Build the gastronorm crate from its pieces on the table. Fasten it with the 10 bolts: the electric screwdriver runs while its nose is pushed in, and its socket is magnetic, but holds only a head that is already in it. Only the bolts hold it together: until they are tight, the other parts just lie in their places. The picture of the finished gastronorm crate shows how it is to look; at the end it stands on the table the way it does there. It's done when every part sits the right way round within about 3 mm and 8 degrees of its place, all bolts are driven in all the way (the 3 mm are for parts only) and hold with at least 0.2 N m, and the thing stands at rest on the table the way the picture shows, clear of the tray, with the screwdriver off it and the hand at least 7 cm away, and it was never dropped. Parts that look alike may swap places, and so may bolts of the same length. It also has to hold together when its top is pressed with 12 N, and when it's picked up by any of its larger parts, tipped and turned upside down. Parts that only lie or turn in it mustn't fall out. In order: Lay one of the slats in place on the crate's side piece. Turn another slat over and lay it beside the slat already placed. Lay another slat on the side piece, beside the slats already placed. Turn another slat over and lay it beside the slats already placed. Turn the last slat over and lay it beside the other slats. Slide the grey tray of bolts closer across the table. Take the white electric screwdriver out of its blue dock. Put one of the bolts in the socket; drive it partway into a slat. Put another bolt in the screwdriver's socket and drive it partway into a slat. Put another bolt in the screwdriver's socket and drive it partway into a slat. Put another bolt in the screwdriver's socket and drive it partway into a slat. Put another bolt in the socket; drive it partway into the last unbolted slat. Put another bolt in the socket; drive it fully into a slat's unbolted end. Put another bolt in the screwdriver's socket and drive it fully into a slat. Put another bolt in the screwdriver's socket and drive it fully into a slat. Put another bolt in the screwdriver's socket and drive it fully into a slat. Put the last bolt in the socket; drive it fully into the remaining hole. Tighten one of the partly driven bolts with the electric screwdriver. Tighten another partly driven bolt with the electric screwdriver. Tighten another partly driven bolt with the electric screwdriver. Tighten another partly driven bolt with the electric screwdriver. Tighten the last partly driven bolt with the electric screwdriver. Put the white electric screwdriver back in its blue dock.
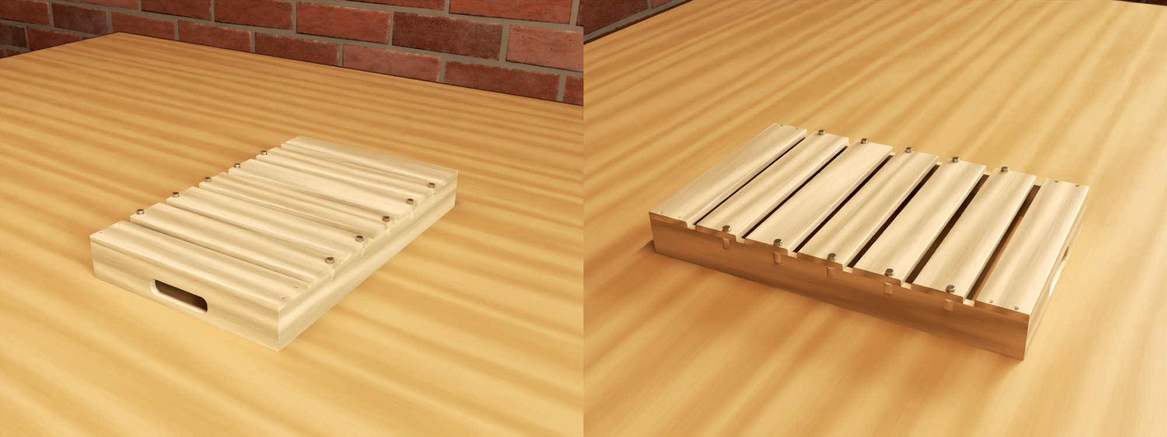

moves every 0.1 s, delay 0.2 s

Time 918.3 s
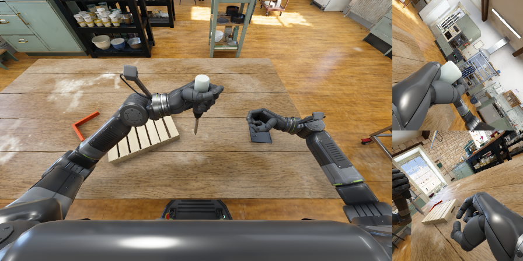C558 R554608326412529462457484589000t518536606i519558608m506544574r490540564l479539559e618602247 L512559309589494454454503411000t535437603i520463569m506465569r491469565l478470563e396602274 E500553

R509506508511493486500t500498500i499502500 L448512494505497496500
R510507508510493485500i500502500 L447514495505499496500
R510507508510493485500t500498500i500502500 L446514497504501496500m499489490
R510507508510493485500 L447514498503503497500
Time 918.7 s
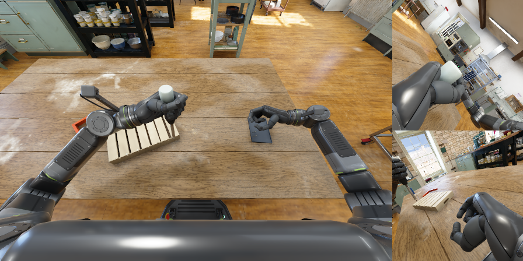C558 R559612329424551460445481581003t517534606i518560608m506544574r490540566l479539560e619598254 L491564307591493459460510409000t535437603i520463569m506465569r491469565l478470563e387605251 E500553

R510506508511493485500 L450515498502505498500
R510507507511493485500 L455517497502507499500
R510507507511493486500 L464518497501507500500
R511507508510493486500 L475518498501505500500i501491487
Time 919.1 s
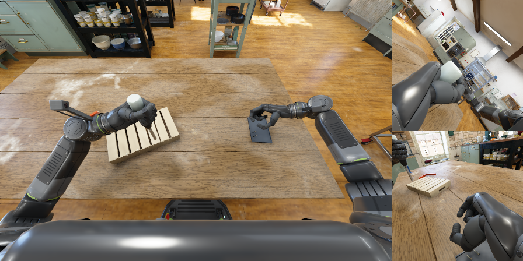C557 R564616333441571462433483572006t517532606i518562608m506544574r490540566l479539560e620595259 L470570306589491455457515411000t535437603i520463569m505465569r491469564l478470562e387607239 E500553

R511507508510494486500 L486516499501503500500
R510508508510494485500 L494513499500502500500
R510508507511493486500 L499509499
R510508507511493486500 L500506500
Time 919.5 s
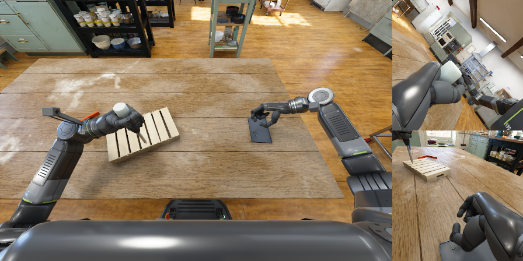C557 R570620336460586469424488563006t517532606i518562608m506544574r490540566l479539560e620592263 L461577305586491450452516414000t535437603i520463569m505465569r491469564l478470562e388608236 E500553

R509507507510493486500 L500503500m500488491
R508507506509494487500 L499502500501500501500l500489485
R507505505508495490500
R505504502505497493500
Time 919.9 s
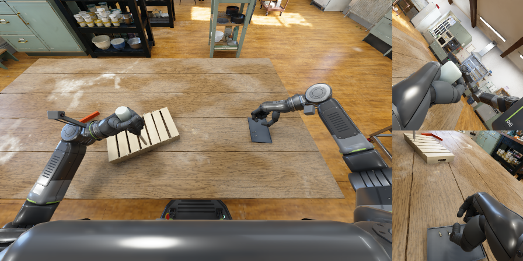C558 R574624339481596479416495554006t517532606i518562608m506544574r490540566l479539560e620590265 L461580305586491450451515414000t535437603i520463569m505465569r491469564l478470563e388609235 E500553

R503501501503498496500
hold
hold
Lr499488489
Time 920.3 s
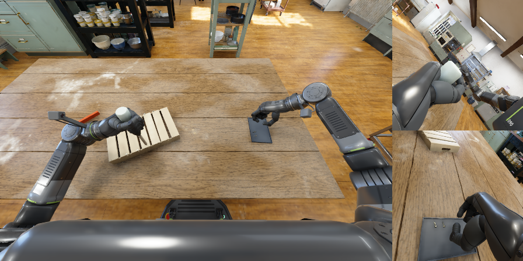C558 R576626341491598485413499550006t517532606i518562608m506544574r490540566l479539560e621589265 L460580305586491450451515414000t535437603i520463569m505465569r491469565l479470563e389609235 E500553

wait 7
Lm500489490
L501500499
L501502499
L501504499
L501504500
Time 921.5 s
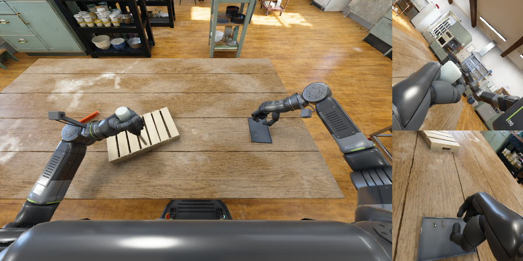C558 R576626341490598485413499550006t517532606i518562608m506544574r490540566l479539560e621589265 L461581305586491450451515414000t535437603i520463569m506465569r491469564l479470563e389609235 E500553

L501503499r499488490
L501502499
L500502500
L500501500
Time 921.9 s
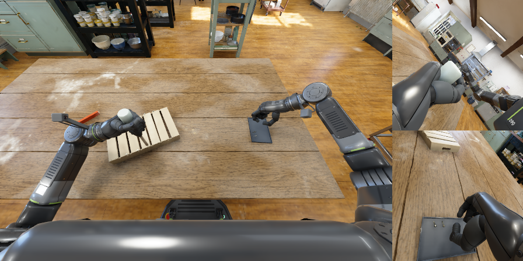C558 R576626341490598485413499550006t517532606i518562608m506544574r490540566l479539560e621589265 L461582305586491450451515414000t535437603i520463569m506465569r491469564l479470563e389610235 E500553

L500501500
hold
hold
hold
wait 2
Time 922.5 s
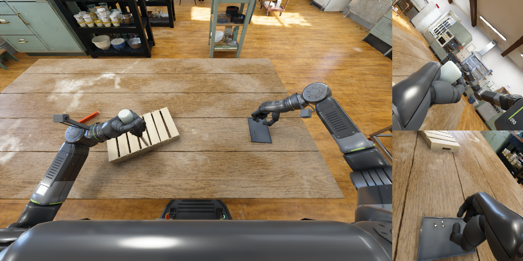C557 R576626341490598485413499550006t517532606i518562608m506544574r490540566l479539560e621590265 L461583305586492450451515414000t535437603i520463569m506465569r491469564l479470563e389610235 E500553

Lr498488490
R500499500 L500499499
L499500500m499488491
L499501500
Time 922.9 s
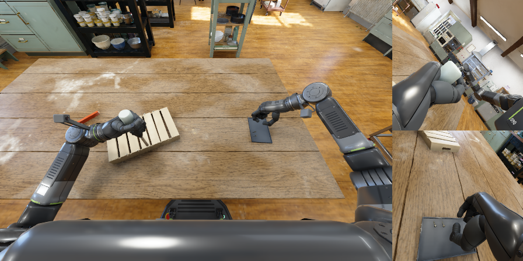C558 R576626341490598485413499550006t517532606i518562608m506544574r490540566l479539560e621589264 L461583305586491450451515414000t535437603i520463569m506465569r491469564l479470563e390610235 E500553

hold
L500501500
L500501501
hold
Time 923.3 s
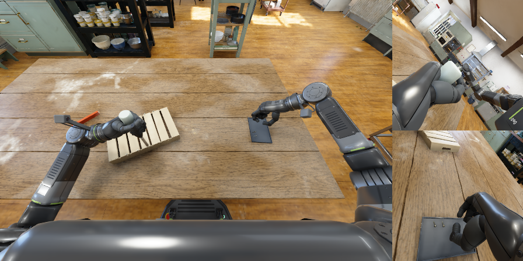C558 R576626341490598485413499550006t517532606i518562608m506544574r490540566l479539560e621590265 L461584305586491450452515414000t535437603i520463569m505465569r491469564l479470563e390610235 E500553

L499499499
L499499497l499489484
L500499497
L501500499
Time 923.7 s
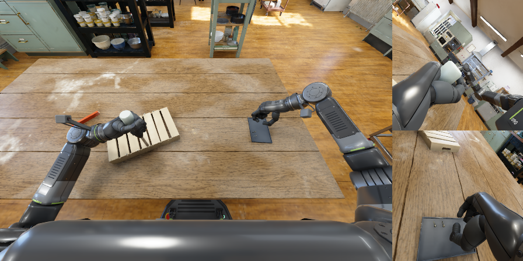C557 R576626341490598485413499550006t517532606i518562608m506544574r490540566l479539560e621590265 L461585305586491450452515414000t535437603i520463569m505465569r491469564l479470563e390610234 E500553

L502500500
L501499501m500489490
L499499501
L498499500r499488490
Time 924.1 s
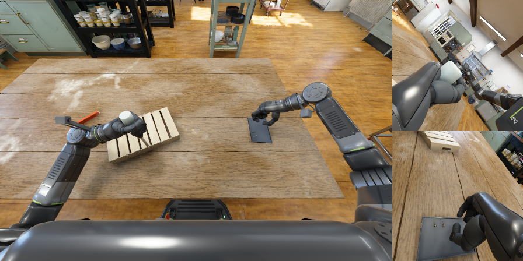C557 R576626341490598485413499550006t517532606i518562608m506544574r490540566l479539560e621590265 L461585305586492450451515414000t535437603i520463569m505465569r491469564l478470563e390610235 E500553

hold
hold
L500500499
hold
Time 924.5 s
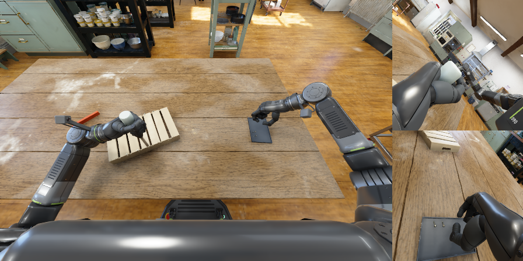C557 R576626341490598485413499550006t517532606i518562608m506544574r490540566l479539560e621590265 L461585305586491450451515414000t535437603i520463569m505465569r491469564l478470563e390610235 E500553

hold
L500499500
hold
Li502491487
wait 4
Li501491487
L500500500
hold
L500501500m500488491
L501502499
hold
L501503499i500491487
